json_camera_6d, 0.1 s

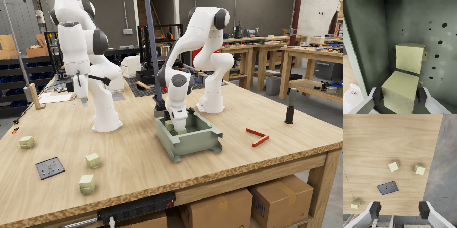R -338 -52 889, 5 93 38, 33 34 -88, 62. L 10 46 1201, -9 70 71, 32 69 -65, 54. Camera 582, -5 -93 -37
{"right": {"position": [-0.338, -0.052, 0.889], "rotation": [0.944, -0.170, 0.283, 0.326, 0.340, -0.882], "gripper": 0.062}, "left": {"position": [0.010, 0.046, 1.201], "rotation": [0.944, -0.169, 0.283, 0.317, 0.694, -0.646], "gripper": 0.054}}

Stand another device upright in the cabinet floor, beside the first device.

{"right": {"position": [-0.338, -0.052, 0.889], "rotation": [0.944, -0.170, 0.283, 0.326, 0.340, -0.882], "gripper": 0.062}, "left": {"position": [0.009, 0.048, 1.202], "rotation": [0.944, -0.171, 0.282, 0.319, 0.691, -0.648], "gripper": 0.050}}
